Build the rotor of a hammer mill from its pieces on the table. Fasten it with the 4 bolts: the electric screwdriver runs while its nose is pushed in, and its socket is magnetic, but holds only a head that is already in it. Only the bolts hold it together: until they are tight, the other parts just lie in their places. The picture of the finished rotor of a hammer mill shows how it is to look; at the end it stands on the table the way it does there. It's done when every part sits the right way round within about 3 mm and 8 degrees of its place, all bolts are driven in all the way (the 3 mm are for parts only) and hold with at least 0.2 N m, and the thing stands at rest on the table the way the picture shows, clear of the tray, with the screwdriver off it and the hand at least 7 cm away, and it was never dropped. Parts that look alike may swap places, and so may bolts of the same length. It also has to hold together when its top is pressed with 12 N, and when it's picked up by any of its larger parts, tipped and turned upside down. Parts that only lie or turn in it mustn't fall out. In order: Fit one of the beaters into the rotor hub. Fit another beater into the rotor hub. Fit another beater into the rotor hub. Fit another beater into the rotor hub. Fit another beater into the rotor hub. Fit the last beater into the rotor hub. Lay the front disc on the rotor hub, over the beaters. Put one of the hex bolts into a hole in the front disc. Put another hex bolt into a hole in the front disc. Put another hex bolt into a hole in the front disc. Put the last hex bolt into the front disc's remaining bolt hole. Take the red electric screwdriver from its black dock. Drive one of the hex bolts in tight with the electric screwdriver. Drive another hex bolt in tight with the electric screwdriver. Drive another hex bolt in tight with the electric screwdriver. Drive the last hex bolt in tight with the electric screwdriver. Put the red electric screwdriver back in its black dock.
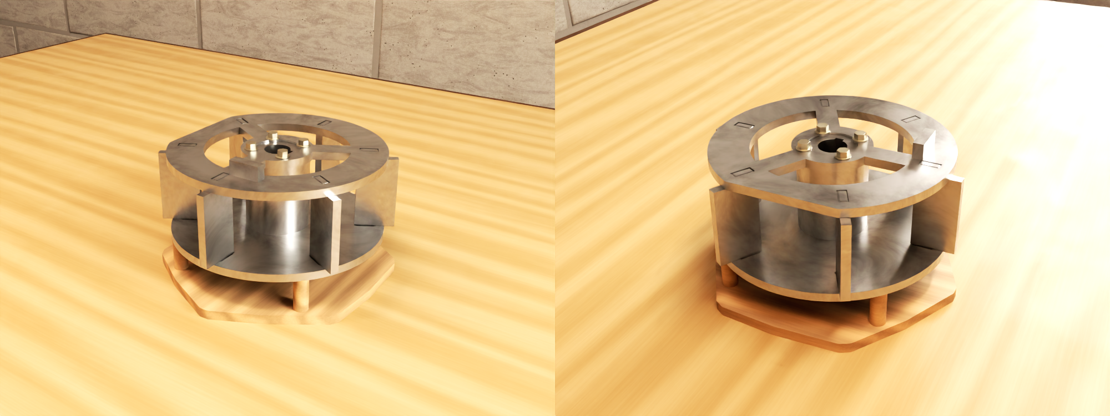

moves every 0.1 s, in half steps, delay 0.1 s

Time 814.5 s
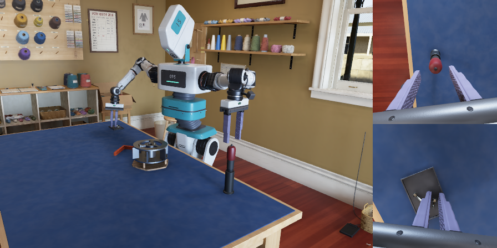C515 R367652790495599485401494490017e417537836 L549595550500600500427500432066e574538619

hold
hold
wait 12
R500498500
R500492500
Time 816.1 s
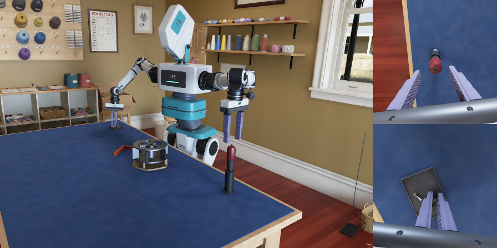C515 R367652790495599485401494490011e417537836 L549595550500600500427500432066e574538619

R500482498
R506468489498498500500e517496507
R513460474496496497500
R523462451495494495500
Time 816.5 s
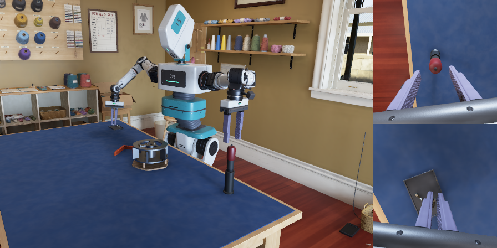C515 R369645788496599483401494489011e420536837 L549595550500600500427500432066e574538619

R534470433493492491500
R540476420492490488500e485510493
R544482410490490488500
R544482406488490490500
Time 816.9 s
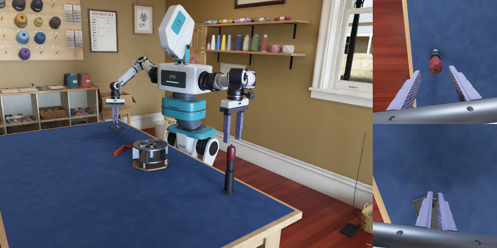C515 R377640770505597478402501482011e417537835 L550595550500600500427500432066e574539619

R546480406488488490500
R548482407488488490500
R548482407488490490500e459526481
R548482407488490490500
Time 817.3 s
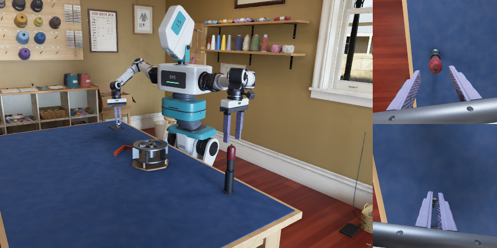C515 R388636750514594470404506474011e409541832 L549595550500600500427500432066e574538619

R548482407488488490500
R548482407486488489500
R548482407486490489500
R548484407485490491500
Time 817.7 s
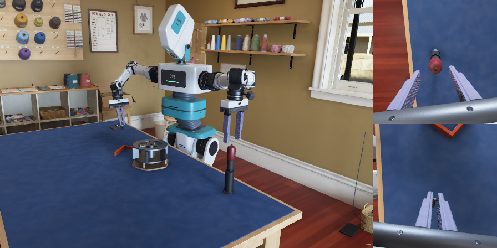C515 R399632729524590463407511465011e397547824 L550595550500600500427500432066e574538619

R546484408485490491500
R546480408485490491500
R546478408485490491500
R544478408485490491500
